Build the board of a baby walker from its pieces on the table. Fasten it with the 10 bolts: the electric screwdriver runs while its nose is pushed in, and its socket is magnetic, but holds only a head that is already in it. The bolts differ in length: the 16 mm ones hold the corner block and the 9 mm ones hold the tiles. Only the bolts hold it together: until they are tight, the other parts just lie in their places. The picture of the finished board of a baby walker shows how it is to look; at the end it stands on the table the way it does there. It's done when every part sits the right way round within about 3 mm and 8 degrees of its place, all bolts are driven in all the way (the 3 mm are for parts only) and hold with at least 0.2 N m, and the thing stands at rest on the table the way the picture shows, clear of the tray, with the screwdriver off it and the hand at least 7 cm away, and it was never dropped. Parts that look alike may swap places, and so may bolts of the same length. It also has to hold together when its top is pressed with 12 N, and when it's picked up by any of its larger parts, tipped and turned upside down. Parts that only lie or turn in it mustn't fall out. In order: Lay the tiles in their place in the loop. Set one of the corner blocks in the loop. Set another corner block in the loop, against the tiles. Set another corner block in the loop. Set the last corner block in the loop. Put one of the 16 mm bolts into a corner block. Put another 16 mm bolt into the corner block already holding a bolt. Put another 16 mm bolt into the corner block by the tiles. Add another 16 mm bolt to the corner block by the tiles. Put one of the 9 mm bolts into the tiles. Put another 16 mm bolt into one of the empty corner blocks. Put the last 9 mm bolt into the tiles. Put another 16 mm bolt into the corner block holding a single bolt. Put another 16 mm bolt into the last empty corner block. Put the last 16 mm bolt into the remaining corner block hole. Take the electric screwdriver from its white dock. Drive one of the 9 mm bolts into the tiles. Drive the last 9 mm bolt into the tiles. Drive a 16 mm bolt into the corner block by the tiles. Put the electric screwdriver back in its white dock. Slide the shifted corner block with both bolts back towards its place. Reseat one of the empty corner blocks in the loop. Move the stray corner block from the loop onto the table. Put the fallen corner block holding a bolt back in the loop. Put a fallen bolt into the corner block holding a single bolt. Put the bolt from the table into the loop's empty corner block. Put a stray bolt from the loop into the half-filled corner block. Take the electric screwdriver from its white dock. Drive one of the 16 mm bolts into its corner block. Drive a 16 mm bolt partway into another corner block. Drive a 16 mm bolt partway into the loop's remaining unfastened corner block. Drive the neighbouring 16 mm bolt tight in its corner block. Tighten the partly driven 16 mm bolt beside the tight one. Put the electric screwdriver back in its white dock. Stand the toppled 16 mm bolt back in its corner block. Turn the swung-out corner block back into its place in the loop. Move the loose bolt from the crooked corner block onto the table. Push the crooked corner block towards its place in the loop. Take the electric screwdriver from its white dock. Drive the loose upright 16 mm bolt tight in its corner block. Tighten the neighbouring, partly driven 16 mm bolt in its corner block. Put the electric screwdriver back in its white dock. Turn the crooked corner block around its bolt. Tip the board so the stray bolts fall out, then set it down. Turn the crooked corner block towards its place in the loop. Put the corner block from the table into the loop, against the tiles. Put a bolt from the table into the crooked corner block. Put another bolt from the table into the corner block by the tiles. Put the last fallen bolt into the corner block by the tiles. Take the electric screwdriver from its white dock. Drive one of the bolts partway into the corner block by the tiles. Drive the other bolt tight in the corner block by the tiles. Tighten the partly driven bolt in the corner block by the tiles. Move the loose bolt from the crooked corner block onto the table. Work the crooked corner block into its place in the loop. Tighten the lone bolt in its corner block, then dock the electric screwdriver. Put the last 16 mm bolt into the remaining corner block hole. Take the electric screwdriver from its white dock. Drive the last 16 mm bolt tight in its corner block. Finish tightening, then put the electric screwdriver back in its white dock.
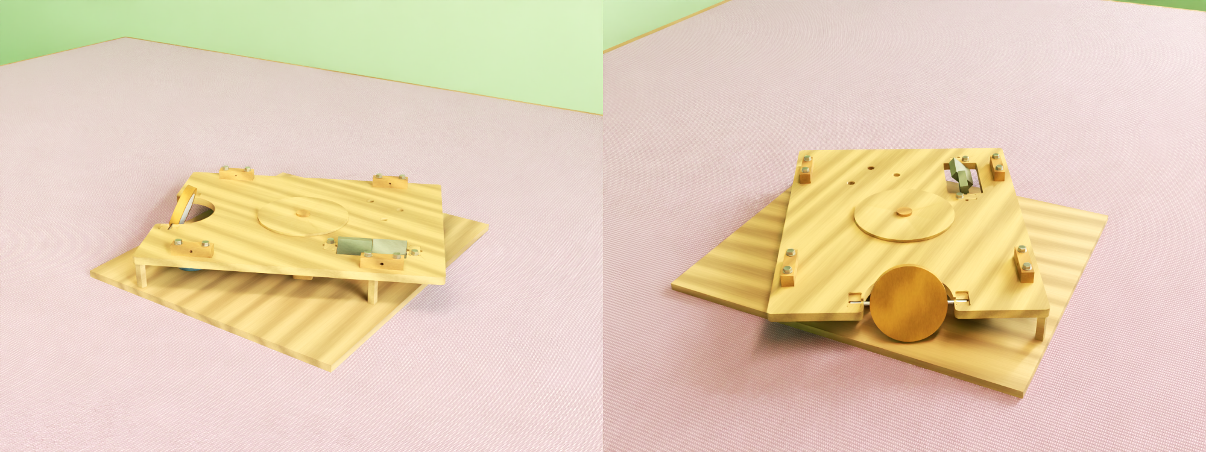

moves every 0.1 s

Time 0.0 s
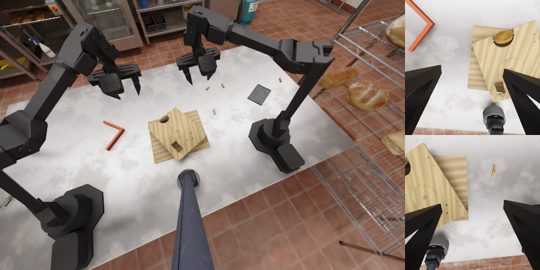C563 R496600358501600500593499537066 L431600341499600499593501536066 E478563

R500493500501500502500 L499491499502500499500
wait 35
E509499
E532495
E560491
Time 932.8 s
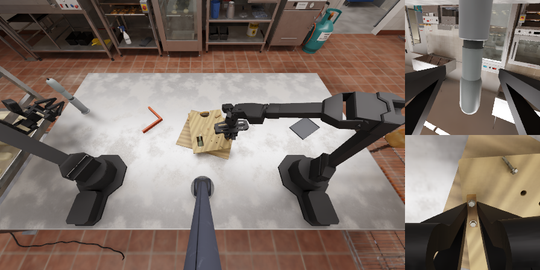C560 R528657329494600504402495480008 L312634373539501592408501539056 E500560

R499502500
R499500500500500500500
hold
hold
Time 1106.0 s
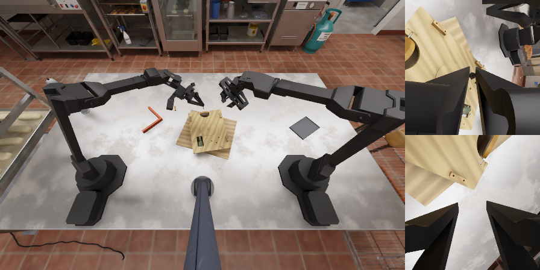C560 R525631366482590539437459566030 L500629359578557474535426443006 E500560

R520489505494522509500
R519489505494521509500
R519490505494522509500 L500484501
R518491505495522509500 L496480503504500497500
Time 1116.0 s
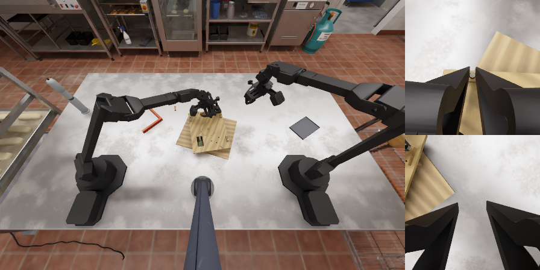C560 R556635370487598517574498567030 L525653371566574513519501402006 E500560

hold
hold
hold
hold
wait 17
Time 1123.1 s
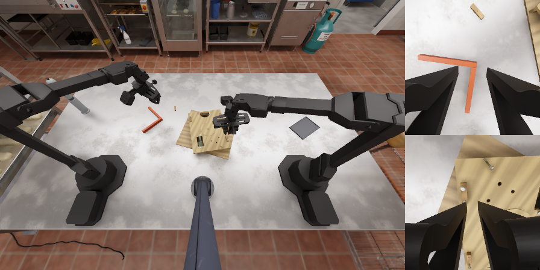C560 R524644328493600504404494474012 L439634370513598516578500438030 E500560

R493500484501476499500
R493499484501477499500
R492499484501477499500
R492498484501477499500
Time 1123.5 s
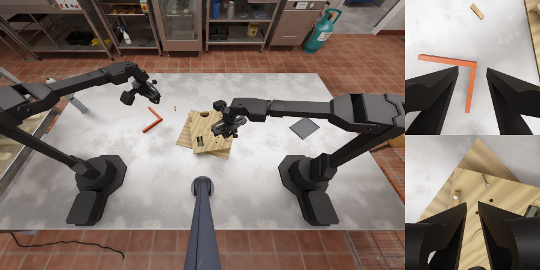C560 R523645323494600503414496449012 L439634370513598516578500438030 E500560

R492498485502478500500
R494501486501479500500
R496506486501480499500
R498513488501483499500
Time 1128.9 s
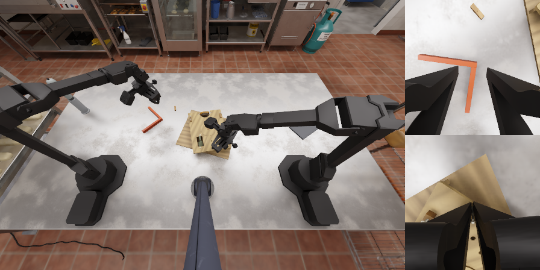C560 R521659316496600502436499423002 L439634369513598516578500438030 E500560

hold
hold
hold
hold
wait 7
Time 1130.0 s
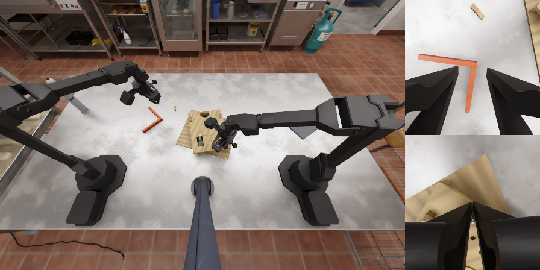C560 R521659316496600502436499423002 L439634369513598516578500438030 E500560

hold
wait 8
R498499497 L501491501
R496489498501500502500 L504493502501501497500
R494477501501500504500 L508497502499502496500
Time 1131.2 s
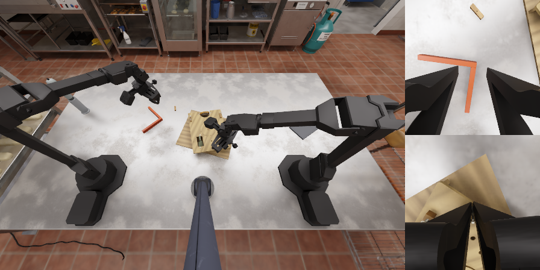C560 R521659316496600502436499423002 L440634369513598516578500437030 E500560

R492464505503502505500 L516499500495504494500
R488453512505504507500 L523501499492506492500
R482454523508507509500 L530501495490509489500
R477461534511510510500 L535501493489510487500
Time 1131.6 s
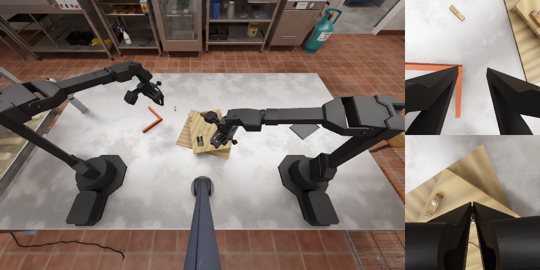C560 R519650319493599507433500426002 L446636368522598505572487432030 E500560

R473468542513512512500 L538499492488511485500
R471472545514514513500 L540497493488511483485
R469476546514513514500 L540494493488511482500
R469476545514513515500 L540492494489510481500
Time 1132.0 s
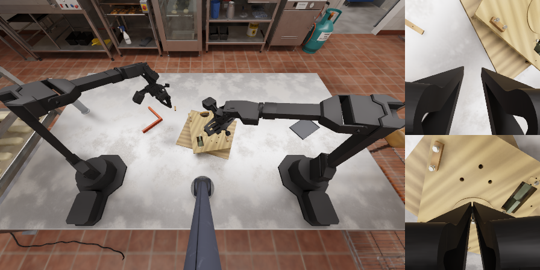C560 R511644333483596523422501437002 L458638364537592487558466426015 E500560

R469475544514512516500 L539490495490510481500
R469473544514512516500 L538488496491510480500
R470471542513511516500 L537486498492510479500
R472469540512510516500 L535485499493509478500
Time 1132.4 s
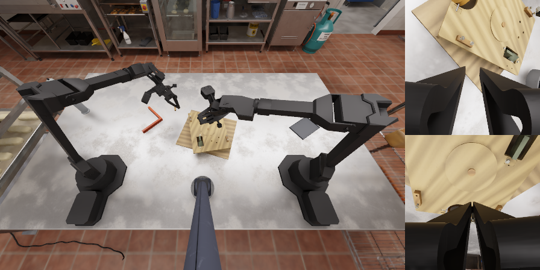C560 R503638345474589538414496449002 L470637362552581472540448425015 E500560

R476470535511508515500 L534483501493509478500
R480472530509506513500 L533482502494508477500
R484477523508504510500 L532480504495508476500
R487480517506503508500 L531479505496507476500
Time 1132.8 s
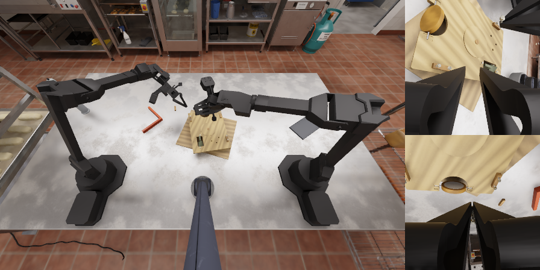C560 R497633354467582547411491455002 L480634362566564461519435426015 E500560

R490483511 L529477506497506476500
R492486507503501505500 L527476506497505476500
L526477505498504476500
L526479504499504478500
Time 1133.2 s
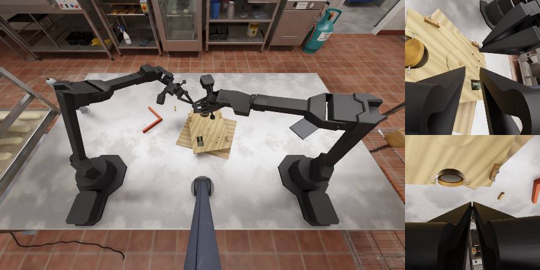C560 R496631355466580549411489456002 L488630363577545454498430428015 E500560

L527484501500503481500
L528488497500502485500
L526491493
L522492493
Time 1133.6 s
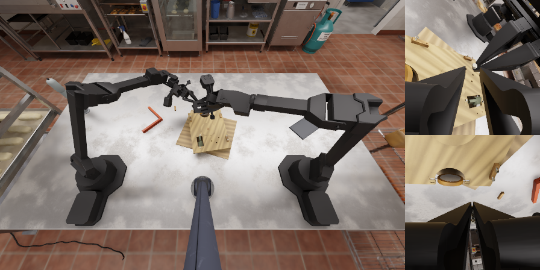C560 R496631355466580549411489456002 L495629362581534452487430430015 E500560

L515492496
L509491500502499497500
hold
hold
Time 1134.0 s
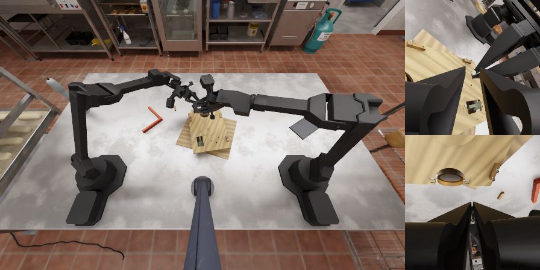C560 R496631355466580549411489456002 L498629361581533452487430429015 E500560

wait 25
L502489500
L502486497
L502483494
L503482493
L505480493
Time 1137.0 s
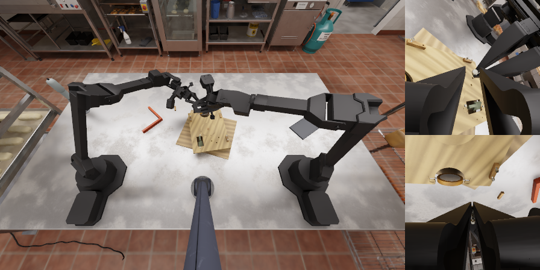C560 R496631355465580549411489456002 L498630360581534452488430430015 E500560

L505479495
L505481496
L504484497
L503485498
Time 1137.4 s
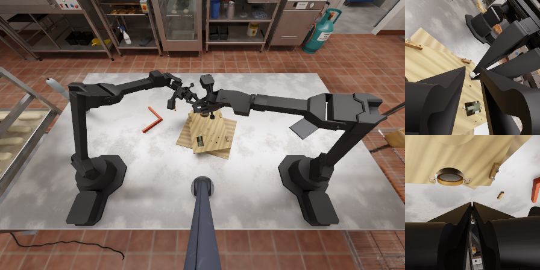C560 R496631355465580549411489456002 L499630359581534452487430430015 E500560

hold
L502485499503500497485
hold
hold
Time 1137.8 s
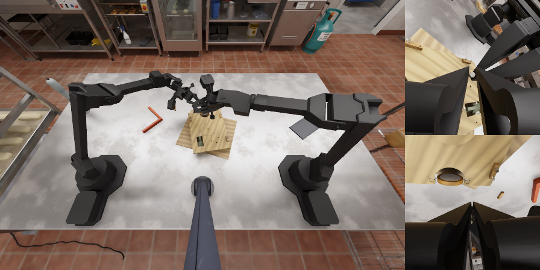C560 R496631355465580549411489456002 L499630359581534452487430430006 E500560

hold
hold
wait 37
R498491502501500502514
R498489502501500502509 L502485499
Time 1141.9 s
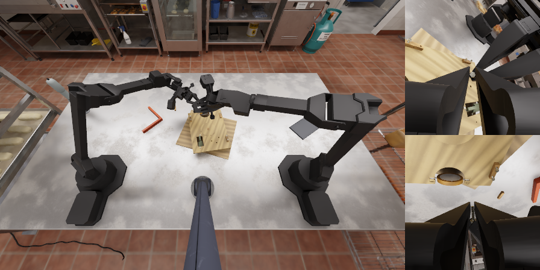C560 R496631356466580550411489456008 L499630360581534452488430430006 E500560

R498487500 L501485499
R496486497502499503500 L502486498
hold
R499482496
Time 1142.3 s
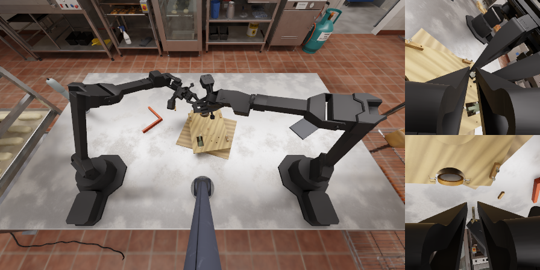C560 R496631355466580550411489456011 L499630359581534452487430430006 E500560

R503477494501500504500
R509471493499504505500
R515467494497508507500
R519469498495513508500
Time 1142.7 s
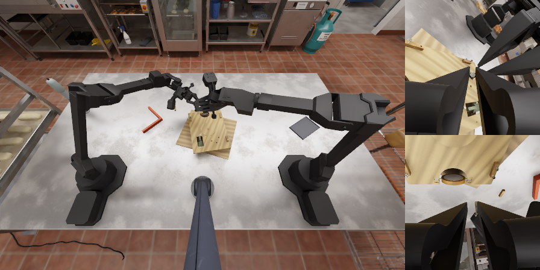C560 R498628354466580549409486461011 L499630359581534452487430430006 E500560

R521476504493517509500
R522482509492520510500
R522486512492521510500
R521488512492521510500
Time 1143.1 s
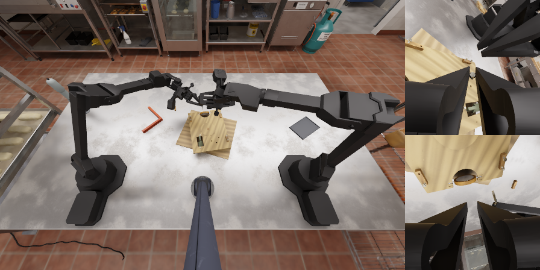C560 R505626356470583548404476483011 L499630359581534452487430430006 E500560

R521488511492520511500
R521489511492520511500
R521489512492521511500
R521489511492521510500
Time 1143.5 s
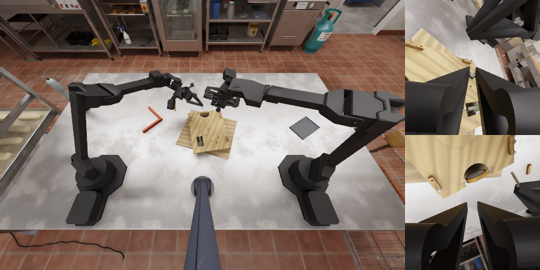C560 R511628360474585546406466508011 L499630359581534452487430430006 E500560

R520489510492521510519
R520489509493521510500
R520489508493521510500
R520489508493521510500
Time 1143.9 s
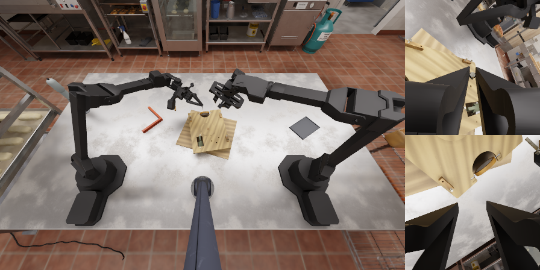C560 R517629363477587543414461534030 L499630359581534452487430430006 E500560

R520489507493521510500
R520489507494522510500
R520490507494522509500
R519490507494522509500
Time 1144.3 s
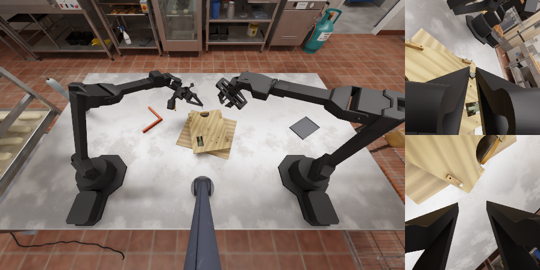C560 R523630365481589540429459557030 L499630359581534452487430430006 E500560

R520490506494521509500
R520490506494521510500
R520490505494521510500
R519490505494522509500
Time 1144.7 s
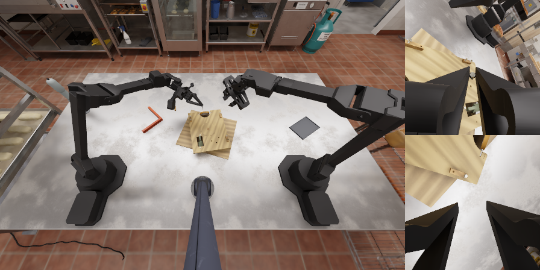C560 R529631367483591537448459575030 L499630359581534452487430430006 E500560

R518490504494522509500
R517490504494522509500 L499482501
R518490504495522509500 L495477504504500498500
R518491504495522508500 L495477505507500500500
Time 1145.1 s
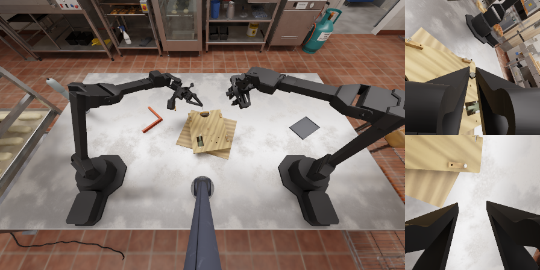C560 R534632369485593534472463589030 L498630359581534452488430430006 E500560

R519491503495522508500 L498478507510500504500
R518491502495522508500 L506480505514499508500
R518490502495522509500 L514484502517498511500
R518489502495522509500 L522491499519498512500
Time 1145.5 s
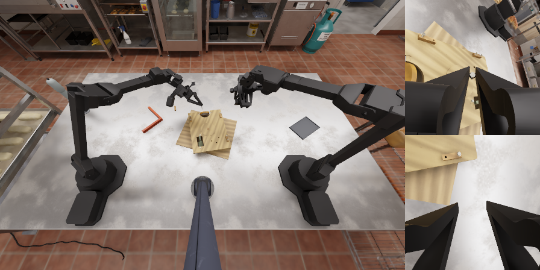C560 R539633369486594530498469595030 L499632361576549457498436423006 E500560

R518490502495522508500 L527499498520498513500
R518491502495522508500 L529502502521497512500
R518491501495522508500 L529502506522495510500
R518491501495522508500 L529504509523495508500
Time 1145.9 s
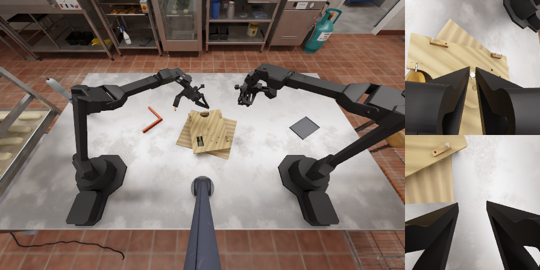C560 R545633370487596526524477594030 L507635361568567472510453412006 E500560

R517491501495522507500 L530504511524494506500
R517492501495523507500 L532502511525495504500
R516492500495523507500 L534501510526495502500
R516491499495522507500 L535501508525497500500
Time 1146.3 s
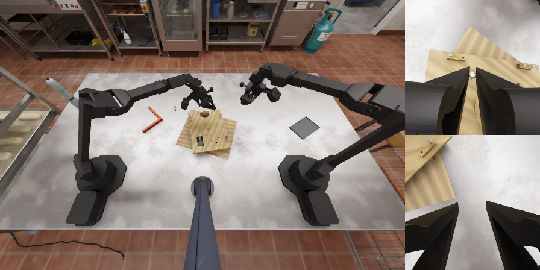C560 R550634371488597522549486586030 L516640364564577494518477404006 E500560

R516491499495522507500 L534502507524498498500
R515491499496521507500 L528505505520499497500
R514491499496520506500 L521509504516499497500
R512490499497516505500 L514511503511500498500
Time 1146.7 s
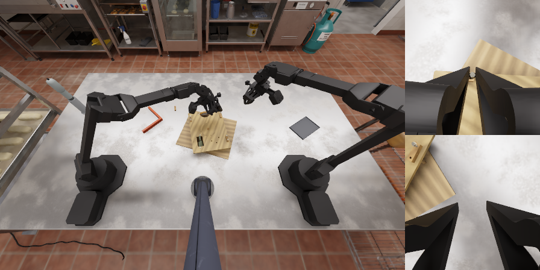C560 R555635370487597519568495573030 L525644365565576510518497402006 E500560

R509490499498512505500 L507512502
R505490499500508504500 L503507501503500499500
R503490499 L502501501
hold
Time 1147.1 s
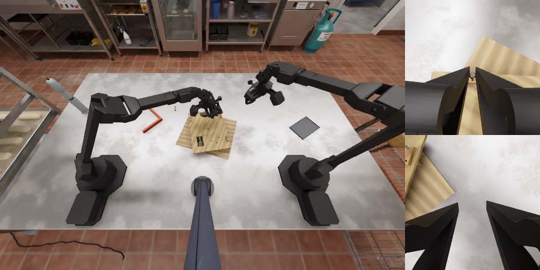C560 R557635370487598517574498567030 L525648365564576512518500402006 E500560

R500489500
hold
hold
hold
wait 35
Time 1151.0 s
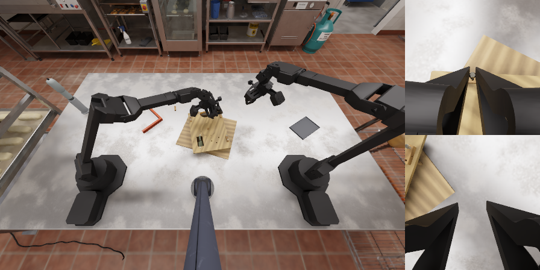C560 R557635370487598517574498567030 L525649365564576512519500402006 E500560

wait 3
L502494500
L501496501
L501497501
L500498501
L500499501
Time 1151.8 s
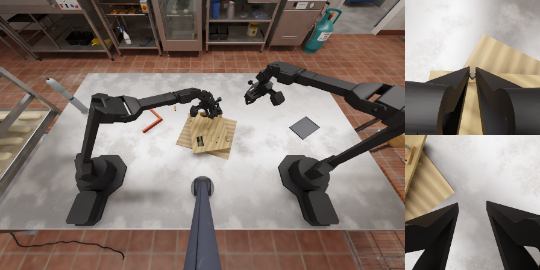C560 R557635370487598517574498567030 L525650365564576512518500402006 E500560

L500499502
L501498502
L501498502
L501498502
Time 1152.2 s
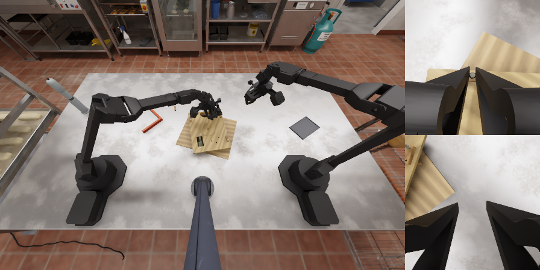C560 R557635370487598517574498567030 L525651365564576512518500402006 E500560

L501498502
L501498502
hold
hold
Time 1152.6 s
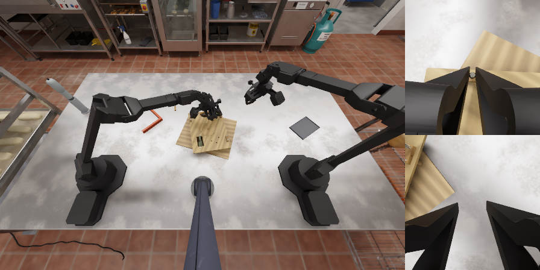C560 R557635370487598517574498567030 L525652365564576512518500402006 E500560

hold
hold
hold
hold
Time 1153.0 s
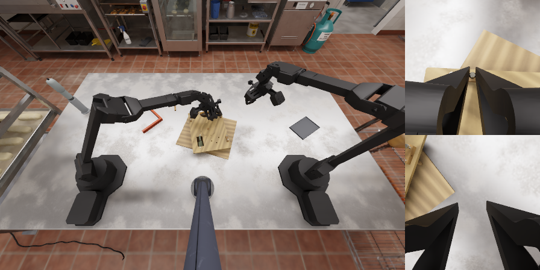C560 R557635370487598517574498567030 L525652365564576512518500402006 E500560

hold
hold
hold
hold
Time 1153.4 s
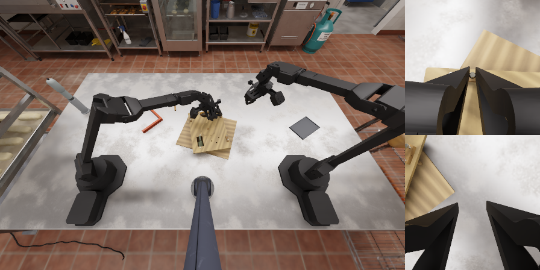C560 R557635370487598517574498567030 L525652365564576512518500402006 E500560

L502494502
L502495502
L502496502
L502495503
L502495502
